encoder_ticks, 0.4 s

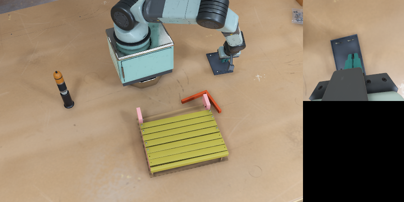R joints -38 67 36 107 -24 23 -88, 85 400 30, -43 9 -90, 21 98 0, 6. Camera 1105 -281 1219, -60 17 -78, 33 94 -5
1615,2815,2460,3264,1775,2308,1042,6

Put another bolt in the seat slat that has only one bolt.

1613,2819,2457,3262,1775,2303,1044,3
